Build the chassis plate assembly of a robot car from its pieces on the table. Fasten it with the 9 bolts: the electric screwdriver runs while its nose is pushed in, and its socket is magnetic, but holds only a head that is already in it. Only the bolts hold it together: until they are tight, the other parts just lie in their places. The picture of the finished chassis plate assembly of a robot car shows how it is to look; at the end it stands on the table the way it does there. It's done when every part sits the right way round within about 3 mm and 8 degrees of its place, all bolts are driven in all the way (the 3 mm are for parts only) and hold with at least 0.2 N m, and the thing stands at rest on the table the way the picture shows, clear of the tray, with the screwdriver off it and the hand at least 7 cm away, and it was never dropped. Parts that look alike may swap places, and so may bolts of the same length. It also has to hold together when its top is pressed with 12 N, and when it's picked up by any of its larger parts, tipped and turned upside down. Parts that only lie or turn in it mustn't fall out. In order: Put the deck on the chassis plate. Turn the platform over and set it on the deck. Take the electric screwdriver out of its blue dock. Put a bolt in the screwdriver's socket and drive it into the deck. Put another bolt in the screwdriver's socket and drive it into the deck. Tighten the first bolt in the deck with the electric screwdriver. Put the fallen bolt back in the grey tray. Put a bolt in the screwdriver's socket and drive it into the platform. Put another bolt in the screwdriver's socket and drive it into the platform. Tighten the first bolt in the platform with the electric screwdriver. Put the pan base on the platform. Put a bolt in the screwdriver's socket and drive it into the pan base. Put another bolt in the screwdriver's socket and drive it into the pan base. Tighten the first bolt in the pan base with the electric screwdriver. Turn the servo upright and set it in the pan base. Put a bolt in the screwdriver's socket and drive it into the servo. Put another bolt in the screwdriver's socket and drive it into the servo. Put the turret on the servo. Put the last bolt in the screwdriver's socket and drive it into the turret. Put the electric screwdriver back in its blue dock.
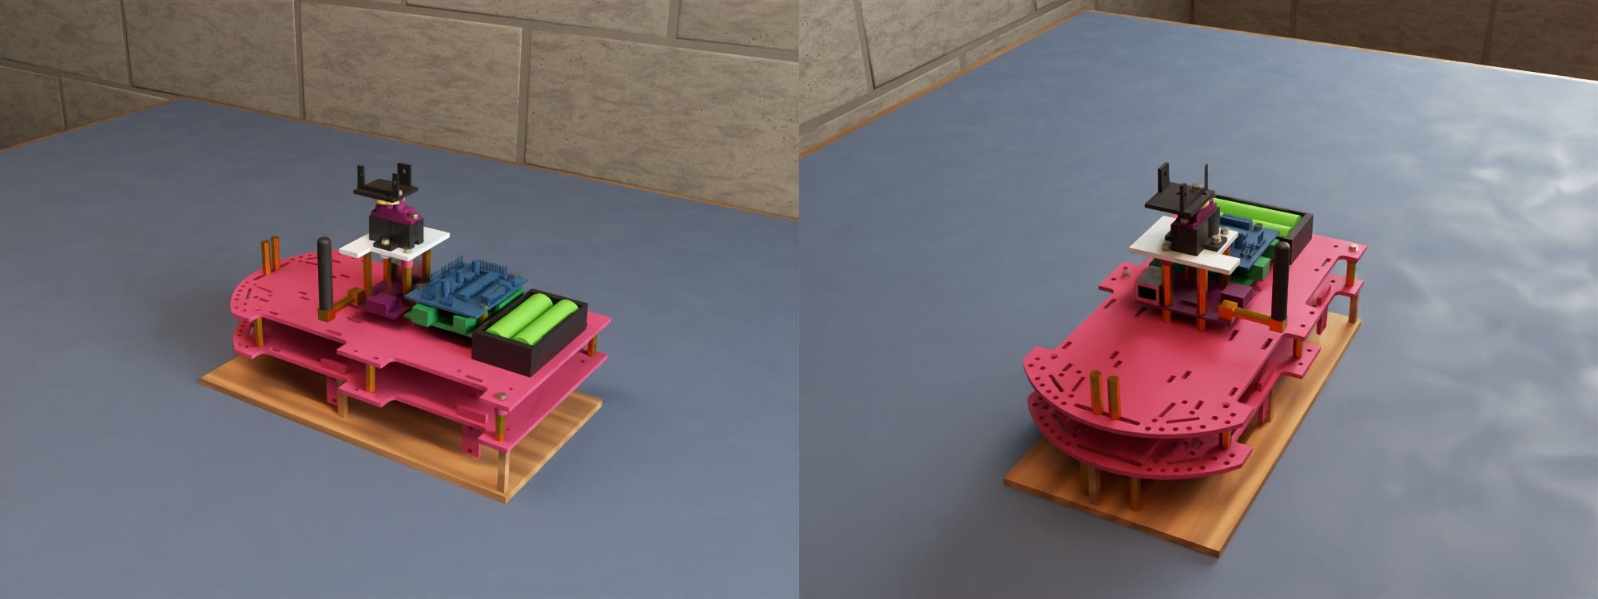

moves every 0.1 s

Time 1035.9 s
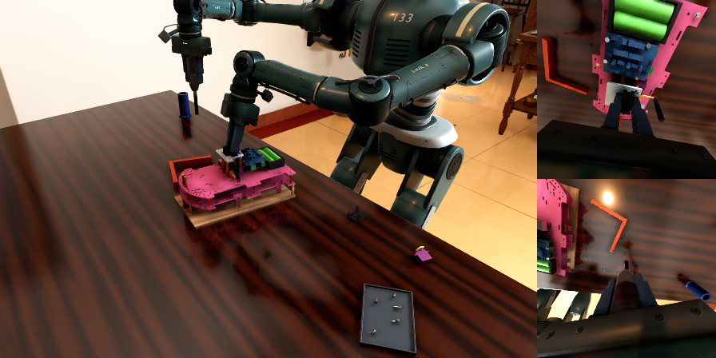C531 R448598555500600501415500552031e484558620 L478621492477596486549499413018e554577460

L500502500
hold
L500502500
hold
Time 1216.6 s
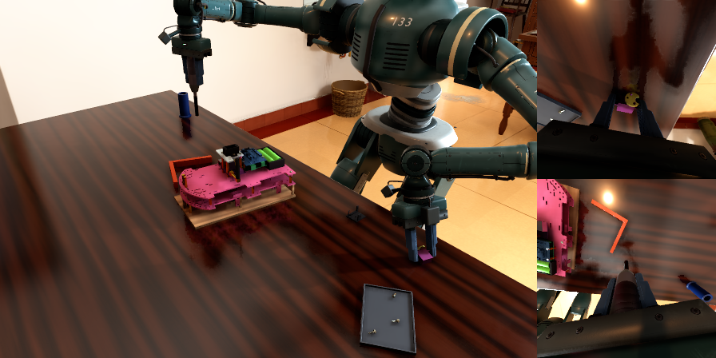C531 R448598554500600501415500552031e483559619 L588655428514593465594499534037e651590427

L494476502507498506500
L490478504514497511500
L487486506520496515500
L484493508525495518500
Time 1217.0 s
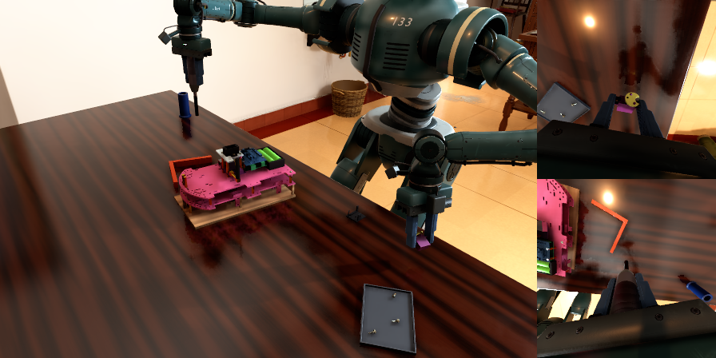C531 R448598554500600501415500552031e483559619 L584647429501599483592505538037e657580426

L483498509527495519500
L482499509527494518500
L483500508528494517500
L483500507529495517500
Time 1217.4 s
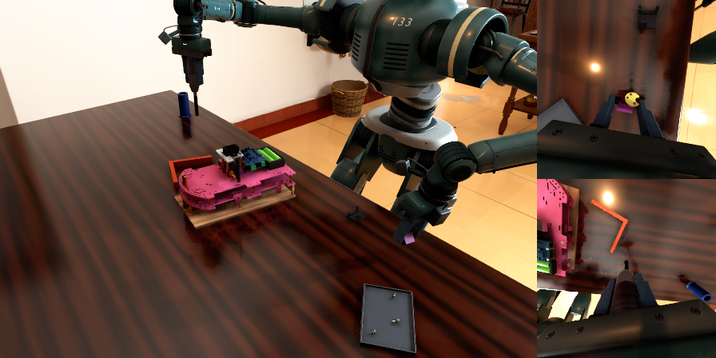C531 R448598554500600501415500552031e483559619 L577646433476595522586511549037e662572427

L482502507530495516500
L482504507530495516500
L483506506529496515500
L486508505526497512500
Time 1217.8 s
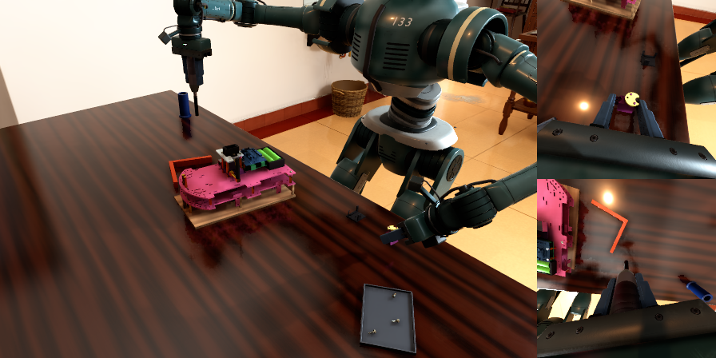C531 R448598554500600501415500552031e483559619 L569648436454569556580506559037e660580428

L490508505520498509500
L494505503513499506500
L497502502506500503500
hold
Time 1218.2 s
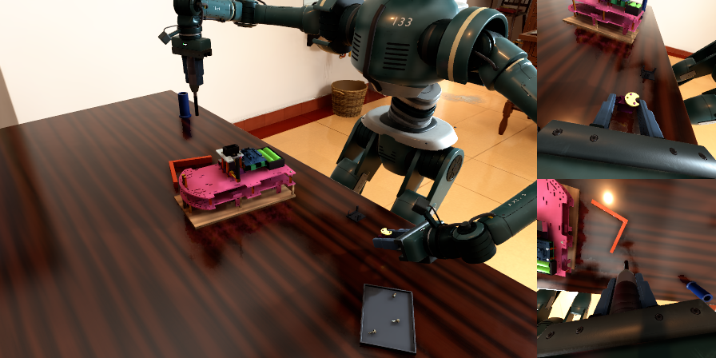C531 R448598554500600501415500552031e483559619 L566650437447550568579501561037e656590429

hold
hold
hold
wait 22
L501502500
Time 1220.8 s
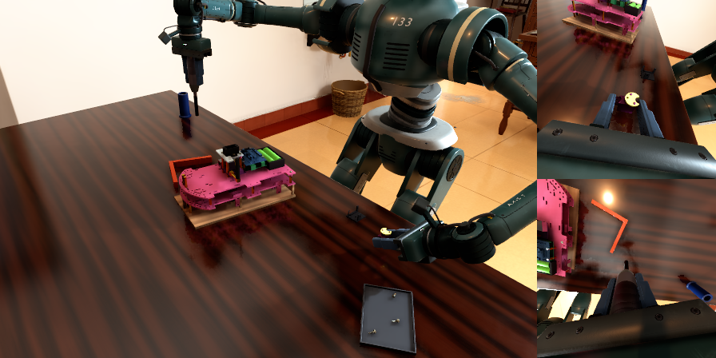C531 R448598554500600501415500552031e483559619 L566650437447551568579501561037e656590429

L501504500500500499500
L500505500
L500506500
L500506500
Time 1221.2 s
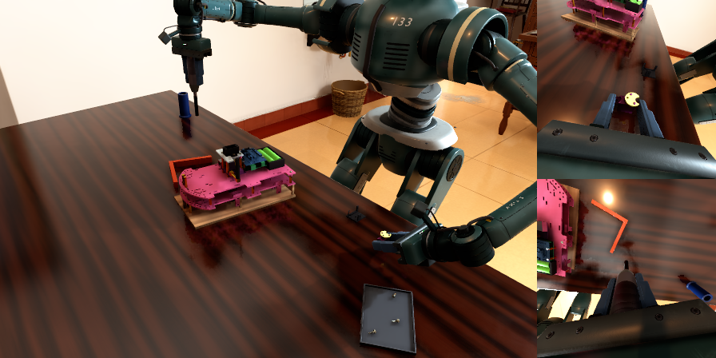C531 R448598554500600501415500552031e483559619 L566653437447551568579500561037e656591430

L501506500
L500504500
L500502500
L500501500
hold
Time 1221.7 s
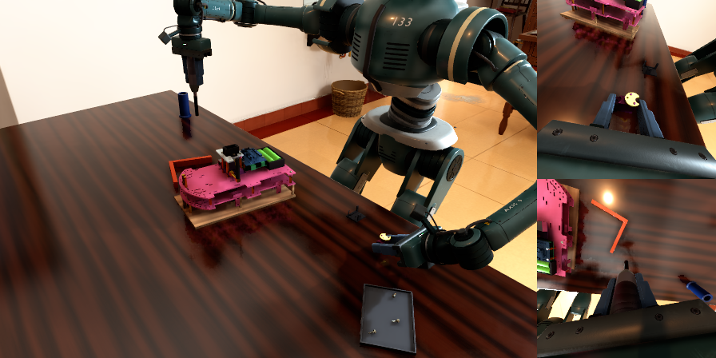C531 R448598554500600501415500552031e483559619 L566654437447551568579500561037e655592430

L500501500
L500501500
L500501500
L500502500
hold
L500501500
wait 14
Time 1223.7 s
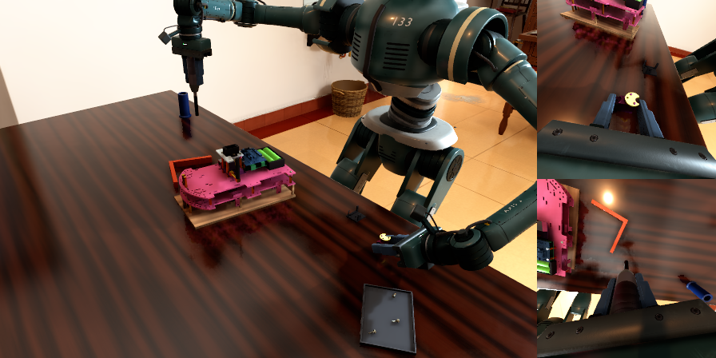C531 R448598554500600501415500552031e483559619 L566654437447551568579500561037e655593430

Le502512509
hold
hold
hold
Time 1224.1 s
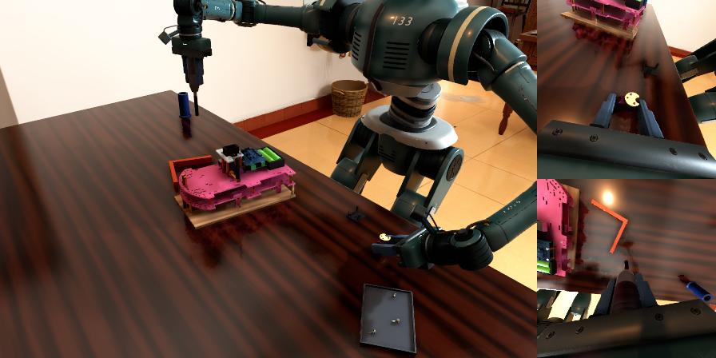C531 R448598554500600501415500552031e483559619 L566654437447551568579501561037e656596432

L501501500500500500514
L501501500500500500508
hold
hold
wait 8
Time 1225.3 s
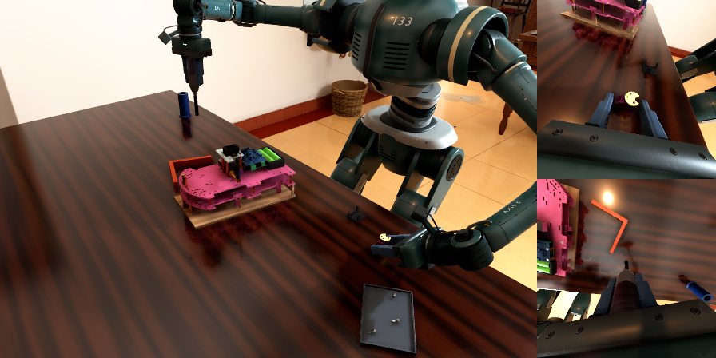C531 R448598554500600501415500552031e483559619 L567655437447551568579501561045e656596432

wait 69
L501498498
L505495494
L509492489
L512489485
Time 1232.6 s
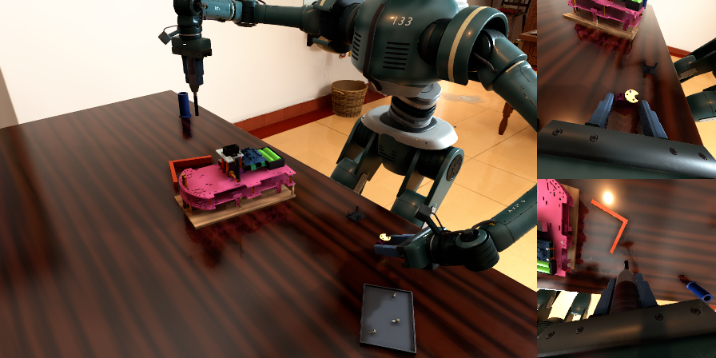C531 R448598554500600501415500552031e483559619 L568653435447551568579501561045e657594432

L512484484499501500500
L509477487496503500500
L504472493492506501500
L499471499485512502500
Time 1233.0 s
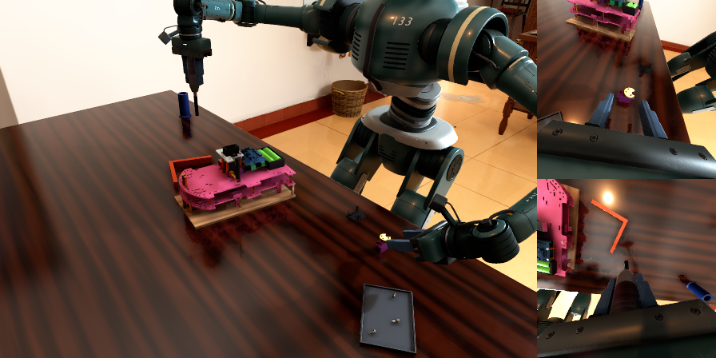C531 R448598554500600501415500552031e483559619 L572643429450555567582505558045e659586430

L496477502480518502483
L494486503478522502500
L493494503478524502500
L493498503479524502500
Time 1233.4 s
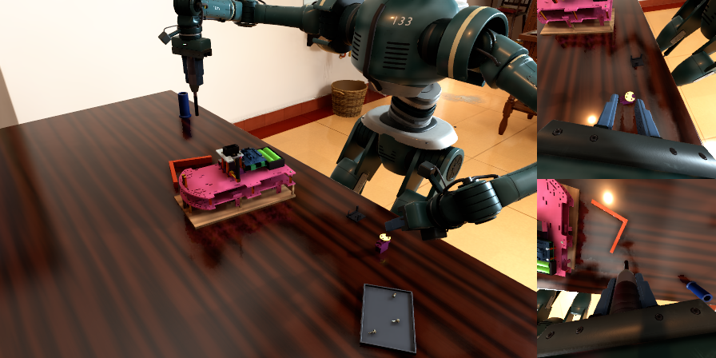C531 R448598554500600501415500552031e483559619 L570637430467574559594521526028e656584427

L494501503479525502500
L494502503480527501500
L494502502482528499500
L494501502484528498500
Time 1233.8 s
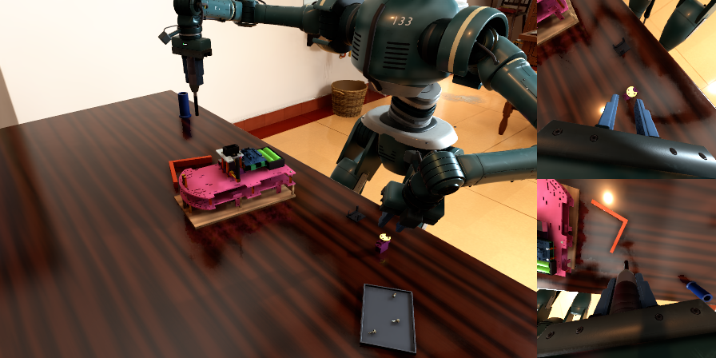C531 R448598554500600501415500552031e483559619 L567637431487589544595523481028e647588424

L494502502485529497500
L494503502487530495500
L494505502489529494500
L495510501490526494500
